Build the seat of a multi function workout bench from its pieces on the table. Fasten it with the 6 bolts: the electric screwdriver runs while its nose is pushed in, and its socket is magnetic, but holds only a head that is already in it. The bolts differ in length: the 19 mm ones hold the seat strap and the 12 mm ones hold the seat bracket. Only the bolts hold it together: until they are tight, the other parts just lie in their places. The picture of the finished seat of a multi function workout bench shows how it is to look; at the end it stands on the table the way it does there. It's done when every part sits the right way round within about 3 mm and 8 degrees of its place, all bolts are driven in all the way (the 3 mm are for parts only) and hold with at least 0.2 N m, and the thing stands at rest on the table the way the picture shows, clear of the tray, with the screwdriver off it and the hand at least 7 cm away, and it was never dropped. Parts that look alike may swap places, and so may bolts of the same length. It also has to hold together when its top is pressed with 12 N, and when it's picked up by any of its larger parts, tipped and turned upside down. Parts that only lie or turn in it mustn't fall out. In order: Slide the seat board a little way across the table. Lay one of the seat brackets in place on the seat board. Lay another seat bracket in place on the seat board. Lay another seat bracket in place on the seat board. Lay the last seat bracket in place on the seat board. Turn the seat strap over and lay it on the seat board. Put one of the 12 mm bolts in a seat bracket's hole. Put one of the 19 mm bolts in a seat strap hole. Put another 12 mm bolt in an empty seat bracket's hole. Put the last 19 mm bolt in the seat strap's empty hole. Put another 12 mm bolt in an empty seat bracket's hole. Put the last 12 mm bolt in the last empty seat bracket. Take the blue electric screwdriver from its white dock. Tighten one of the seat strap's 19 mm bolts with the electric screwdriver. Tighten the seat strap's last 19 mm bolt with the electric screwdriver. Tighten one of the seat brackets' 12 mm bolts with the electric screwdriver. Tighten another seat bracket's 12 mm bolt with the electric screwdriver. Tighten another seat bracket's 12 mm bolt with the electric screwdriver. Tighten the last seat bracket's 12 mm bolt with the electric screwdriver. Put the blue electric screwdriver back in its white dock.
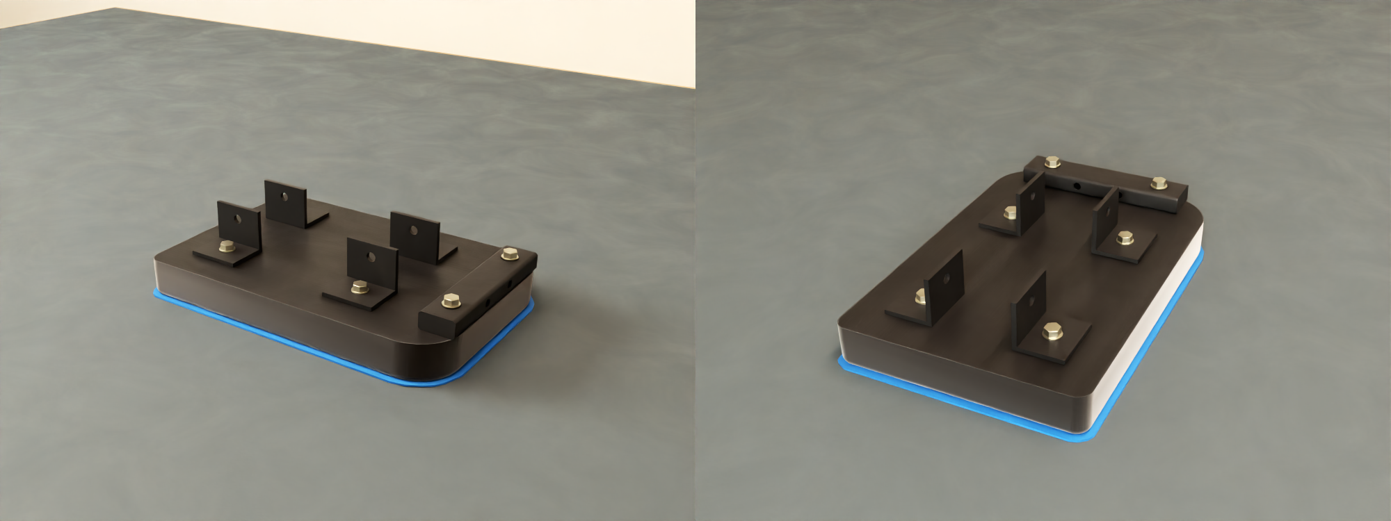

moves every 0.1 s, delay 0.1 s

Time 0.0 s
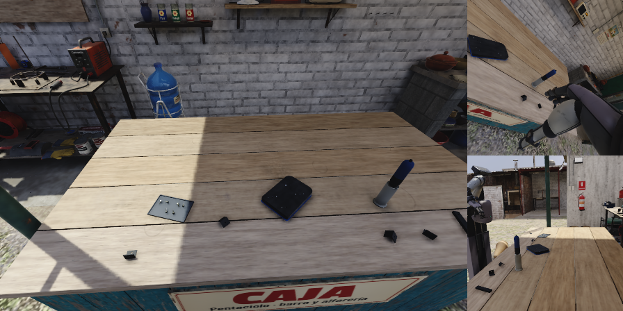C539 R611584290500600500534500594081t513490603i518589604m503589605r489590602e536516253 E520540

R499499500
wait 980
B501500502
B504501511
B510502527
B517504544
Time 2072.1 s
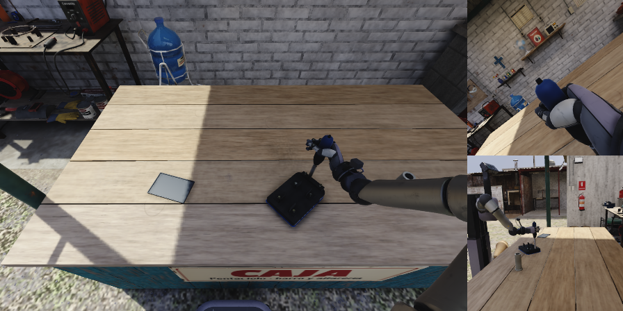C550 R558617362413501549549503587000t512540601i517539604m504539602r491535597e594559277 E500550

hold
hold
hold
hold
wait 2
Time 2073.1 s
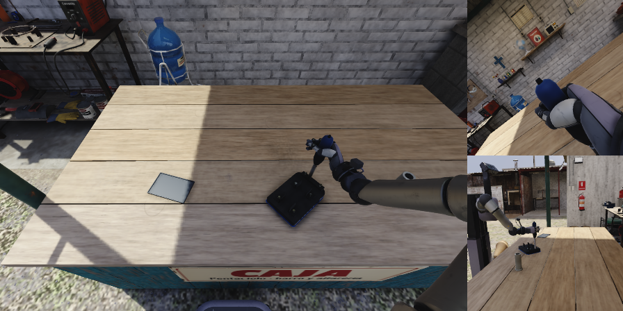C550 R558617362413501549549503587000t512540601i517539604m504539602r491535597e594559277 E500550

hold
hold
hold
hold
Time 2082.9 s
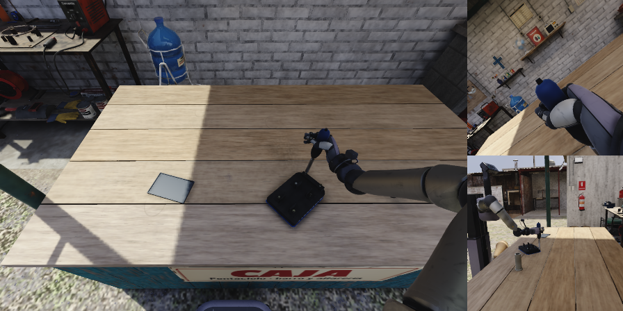C550 R558618370413501549549503587000t512540601i517539604m504539602r491534598e590561282 E500550

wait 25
Ri498475483
hold
hold
hold
hold
hold
hold
hold
hold
hold
hold
hold
hold
hold
hold
hold
hold
hold
hold
hold
hold
hold
hold
Rr500500501
hold
hold
Rr500499499
hold
hold
hold
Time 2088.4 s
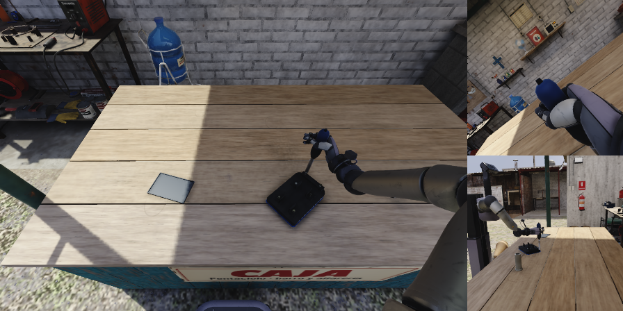C550 R558618370413501549549503587000t512540601i517539604m504539602r491534599e590562283 E500550

hold
Rr500500501
hold
hold
Rr501498499
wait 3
Rr500498499
hold
hold
Rr501500500
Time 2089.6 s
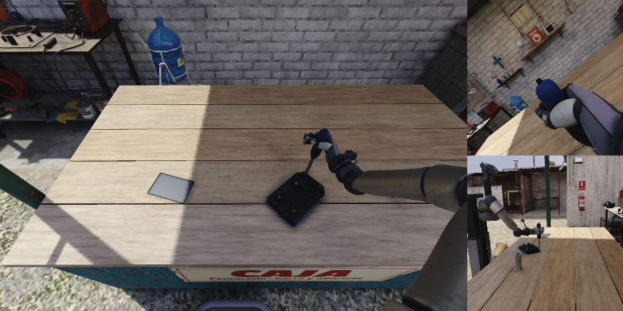C550 R558618370413501549549503587000t512540601i517539604m504539602r490533598e590562283 E500550

hold
Rr501499500
Rr500498498
hold
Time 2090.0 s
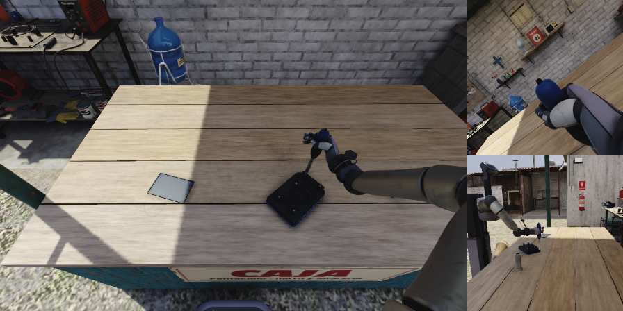C550 R558618370413501549549503587000t512540601i517539604m504539602r491534599e590562283 E500550

Rr500499499
Rr500501501
Rr500501502
Rr500500501
Rr501498499
hold
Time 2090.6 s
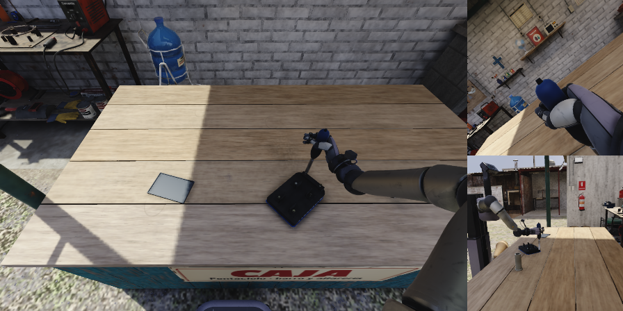C550 R558618370413501549549503587000t512540601i517539604m504539602r491534599e590562283 E500550

hold
Rr500498498
hold
Rr500499499
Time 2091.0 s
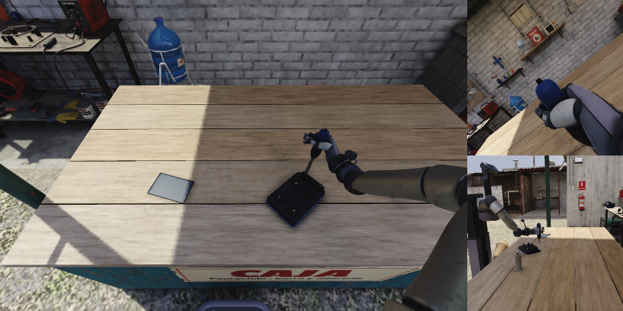C550 R558618370413501549549503587000t512540601i517539604m504539602r491533598e590562283 E500550

Rr500501501
hold
hold
hold
Rr500499499
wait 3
Rr500500501
hold
hold
Rr501499499
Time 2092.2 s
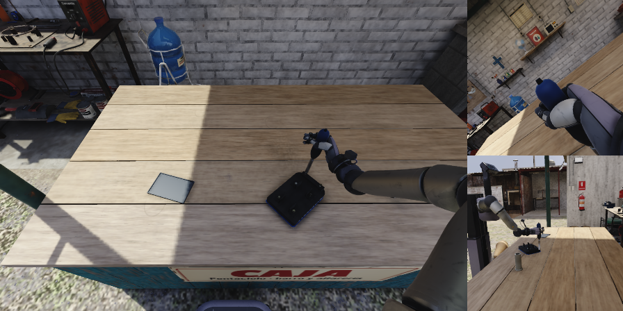C550 R558618370413501549549503587000t512540601i517539604m504539602r490534599e590562283 E500550

Rr501498499
hold
Rr500499498
Rr500499498
hold
Rr500501501
Rr500502501
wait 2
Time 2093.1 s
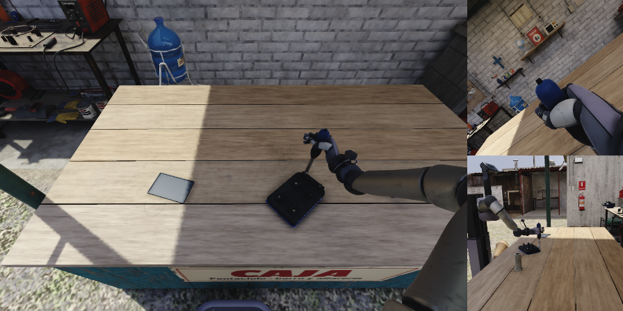C550 R558618370413501549549503587000t512540601i517539604m504539602r491534598e590562283 E500550

Rr500499499
hold
Rr500500499
Rr500501500
hold
Rr500501501
Ri498474482r499504503
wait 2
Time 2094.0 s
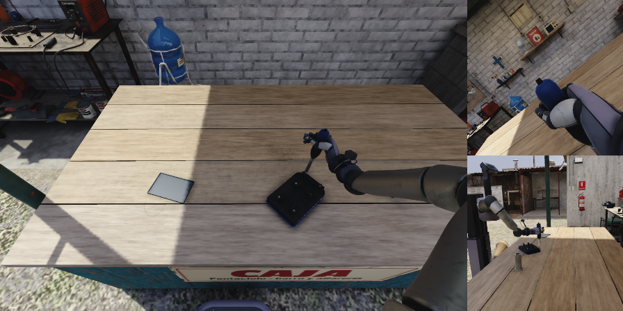C550 R558618370413501549549503587000t512540601i517539604m504539602r490538600e590562283 E500550

hold
Rr500499500
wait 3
R499499498499500499500r500499500
R498499498
hold
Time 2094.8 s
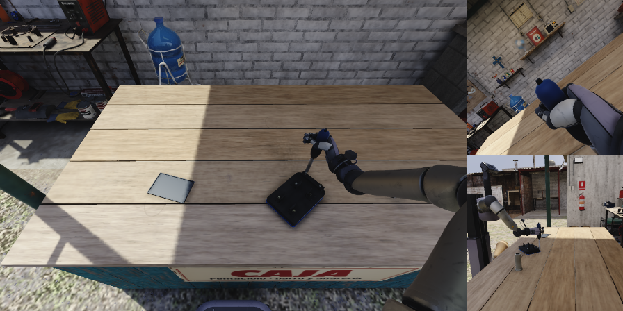C550 R558618370413501549549503587000t512540601i517539604m504539602r490537600e590562282 E500550

R498498498500500499500r500499500
R498498498r500498499
hold
Rr501498499
R498499499
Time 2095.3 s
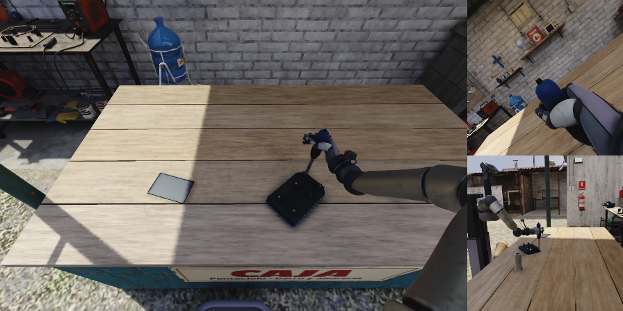C550 R558618370413501549549503587000t512540601i517539604m504539602r490536599e590561282 E500550

hold
R498499498
R498499498r500501500
hold
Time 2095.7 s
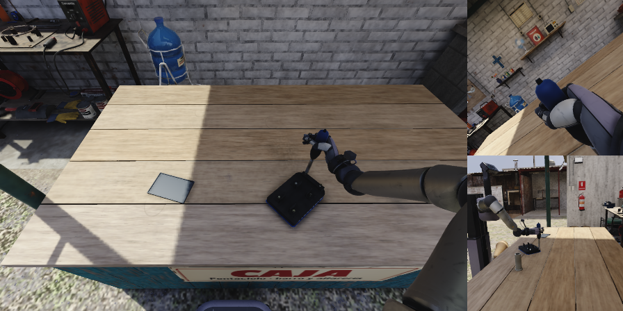C550 R557619370413501549549503587000t512540601i517539604m504539602r491535599e590561282 E500550

R498498499
R498498499
hold
hold
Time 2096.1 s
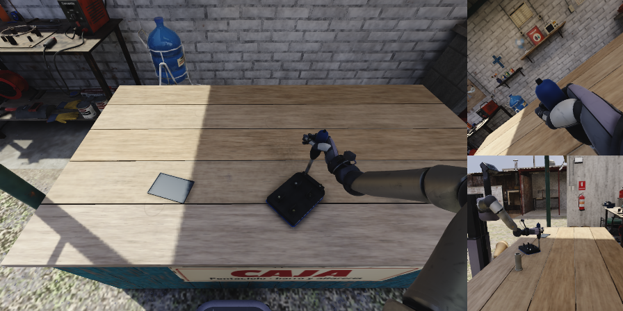C550 R557619369413501549549503587000t512540601i517539604m504539602r491536599e590561282 E500550

Rr500499499
hold
hold
hold
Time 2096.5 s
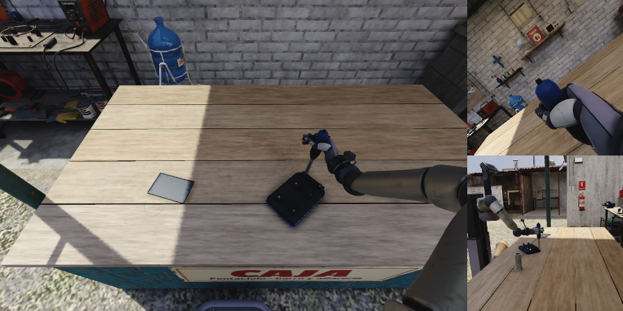C550 R557619369413501549549503587000t512540601i517539604m504539602r491535598e590561282 E500550

hold
hold
hold
hold
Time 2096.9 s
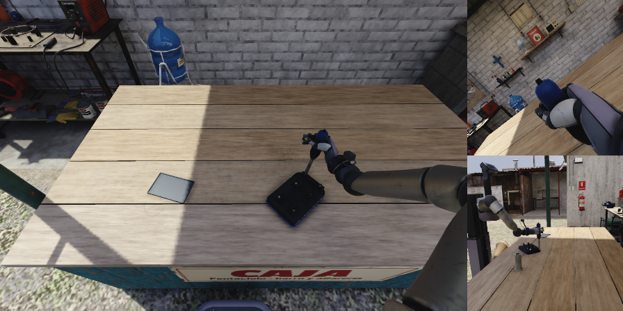C550 R557619369413501549549503587000t512540601i517539604m504539602r491535598e590561282 E500550

hold
hold
hold
hold
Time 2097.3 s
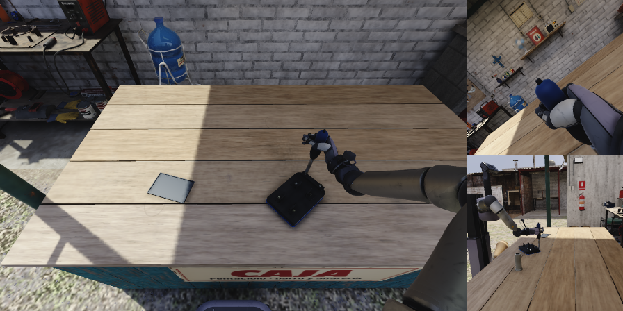C550 R557619369413501549549503587000t512540601i517539604m504539602r491535598e590561282 E500550

hold
hold
hold
hold
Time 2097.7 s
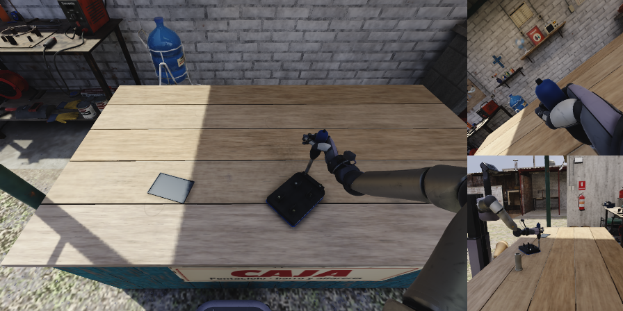C550 R557619369413501549549503587000t512540601i517539604m504539602r491535598e590561282 E500550

hold
hold
hold
Rr500499499
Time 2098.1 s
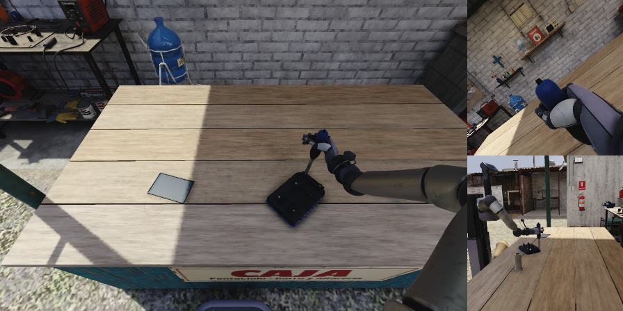C550 R557619369413501549549503587000t512540601i517539604m504539602r491535598e590561282 E500550

hold
hold
hold
Rr500500501
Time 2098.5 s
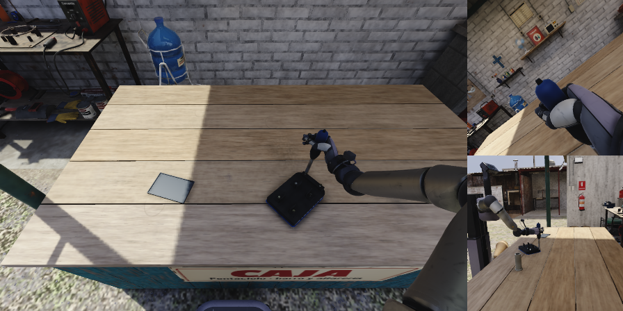C550 R557619369413501549549503587000t512540601i517539604m504539602r491535598e590561282 E500550

hold
hold
Rr500499499
hold
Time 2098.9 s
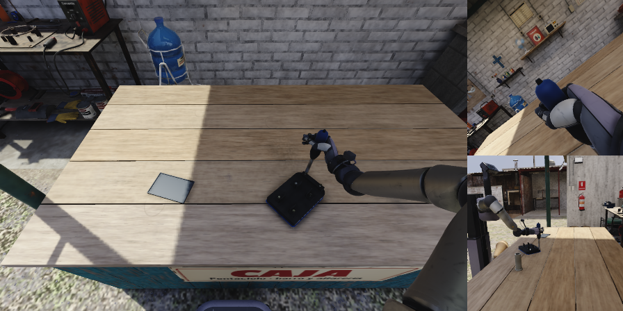C550 R557619369413501549549503587000t512540601i517539604m504539602r491535599e590561282 E500550

hold
hold
hold
hold
hold
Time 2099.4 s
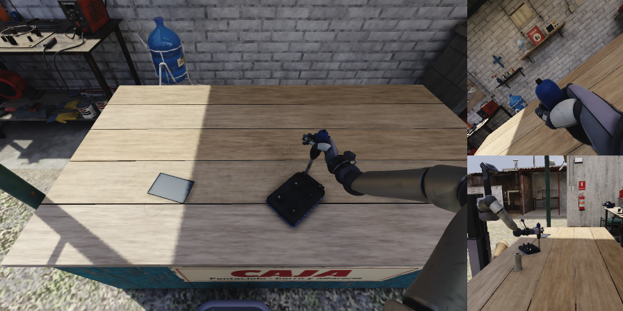C550 R557619369413501549549503587000t512540601i517539604m504539602r491534598e590561282 E500550

hold
hold
hold
hold
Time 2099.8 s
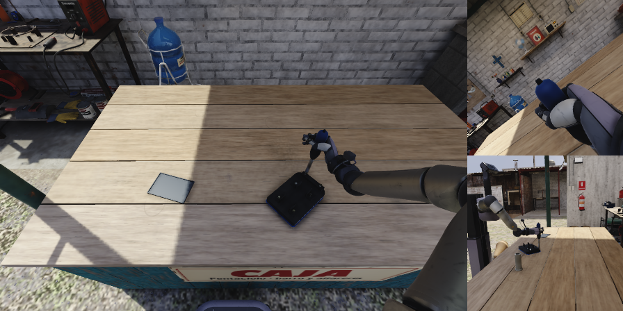C550 R557619369413501549549503587000t512540601i517539604m504539602r491534598e590561282 E500550

hold
hold
hold
hold
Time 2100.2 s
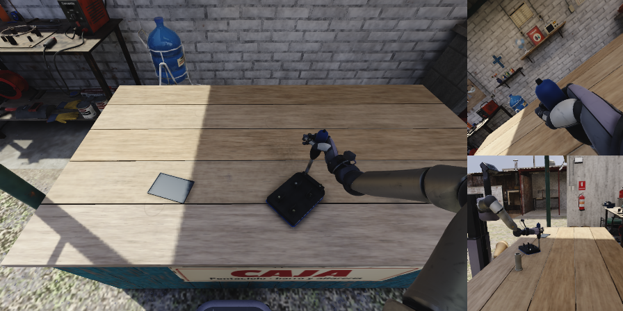C550 R557619369413501549549503587000t512540601i517539604m504539602r491534598e590561282 E500550

hold
hold
hold
hold
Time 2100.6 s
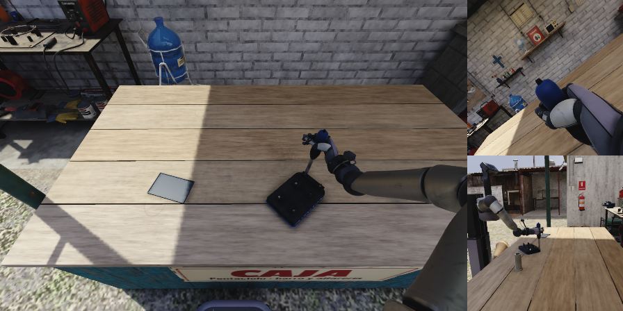C550 R557619369413501549549503587000t512540601i517539604m504539602r491534598e590561282 E500550

hold
hold
hold
hold
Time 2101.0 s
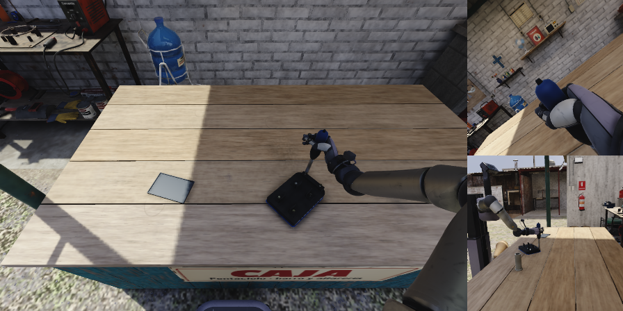C550 R557619369413501549549503587000t512540601i517539604m504539602r491534598e590561282 E500550

hold
hold
hold
hold
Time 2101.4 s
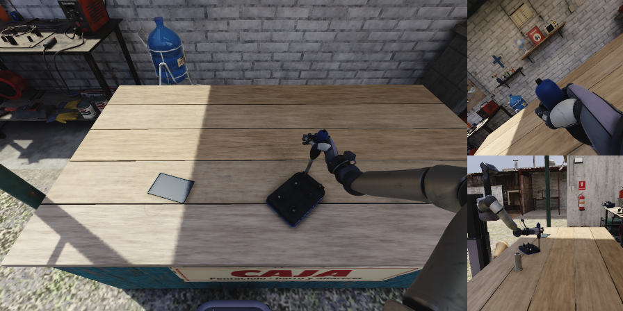C550 R557619369413501549549503587000t512540601i517539604m504539602r491534598e590561282 E500550

hold
hold
hold
hold
hold
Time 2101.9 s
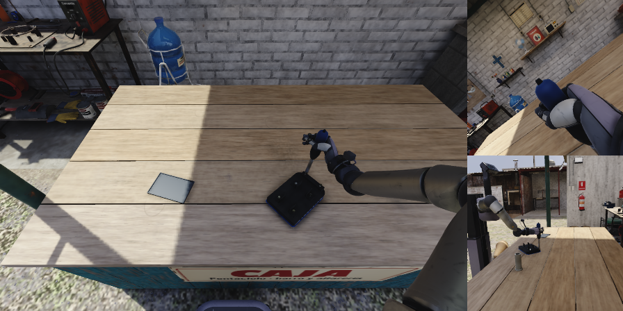C550 R557619369413501549549503587000t512540601i517539604m504539602r491534598e590561282 E500550

hold
hold
hold
hold
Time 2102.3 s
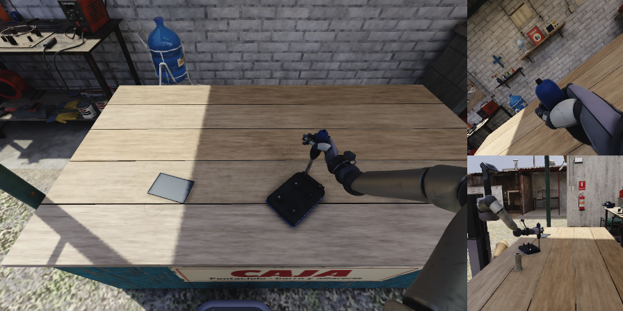C550 R557619369413501549549503587000t512540601i517539604m504539602r491534598e590561282 E500550

hold
hold
hold
Ri498475483
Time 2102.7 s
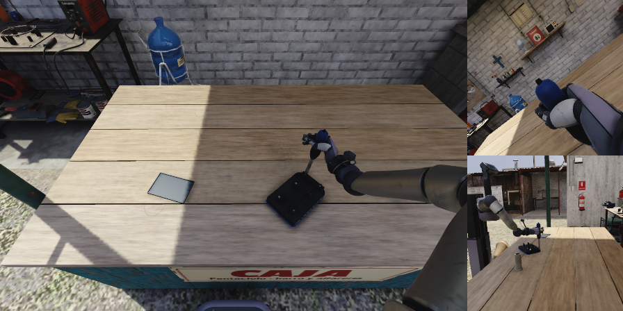C550 R557619369413501549549503587000t512540601i517539604m504539602r491534598e590561282 E500550

hold
hold
hold
hold
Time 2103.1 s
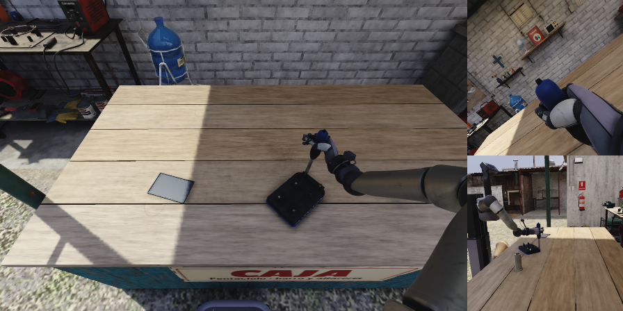C550 R557619369413501549549503587000t512540601i517539604m504539602r491534598e590561282 E500550

hold
hold
hold
hold
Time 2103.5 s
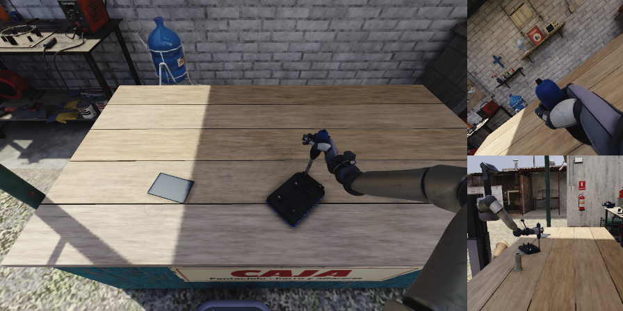C550 R557619369413501549549503587000t512540601i517539604m504539602r491534598e590561282 E500550

hold
hold
hold
hold
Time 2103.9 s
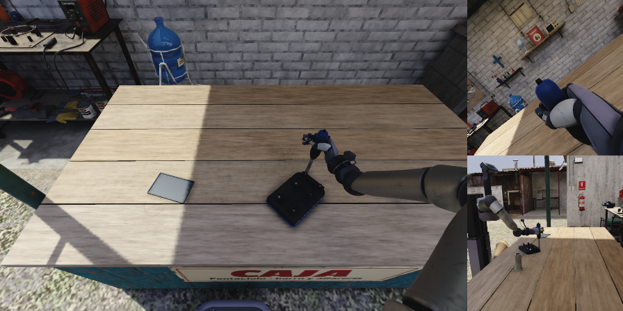C550 R557619369413501549549503587000t512540601i517539604m504539602r491534598e590561282 E500550

hold
hold
hold
hold
hold
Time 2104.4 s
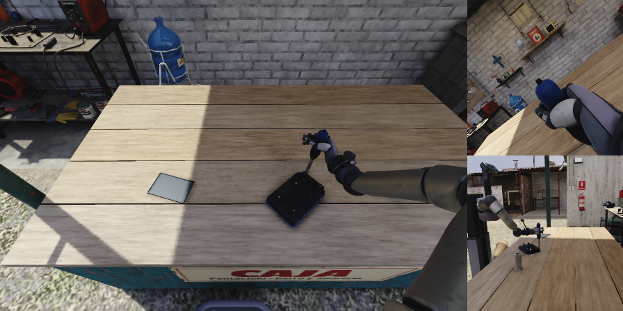C550 R557619369413501549549503587000t512540601i517539604m504539602r491534598e590561282 E500550

hold
hold
hold
hold
Rr500500501
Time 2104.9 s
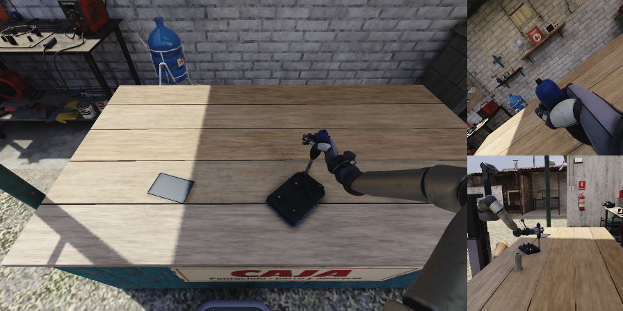C550 R557619369413501549549503587000t512540601i517539604m504539602r491534598e590561282 E500550

hold
hold
Rr500499499
hold
hold
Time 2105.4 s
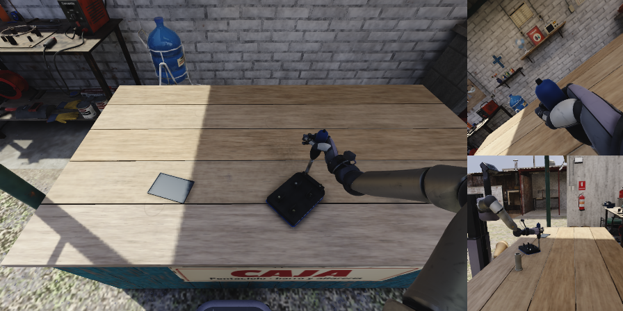C550 R557619369413501549549503587000t512540601i517539604m504539602r490535598e590561282 E500550

hold
Rr500500501
hold
hold
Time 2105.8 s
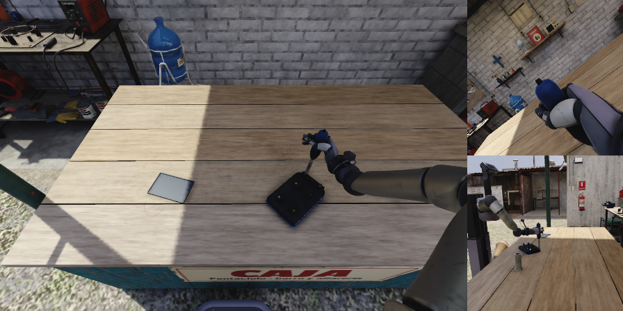C550 R557619369413501549549503587000t512540601i517539604m504539602r490535599e590561282 E500550

Rr501498499
hold
hold
hold
hold
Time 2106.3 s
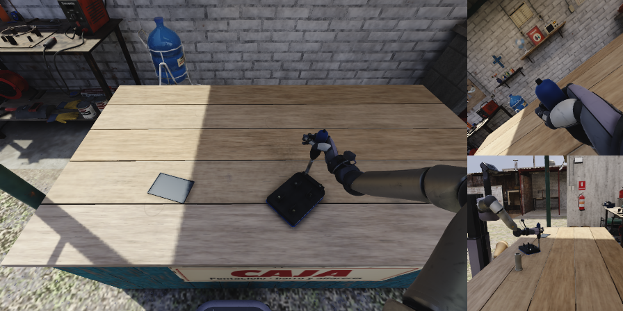C550 R557619369413501549549503587000t512540601i517539604m504539602r491534599e590561282 E500550

Rr500499499
hold
hold
hold
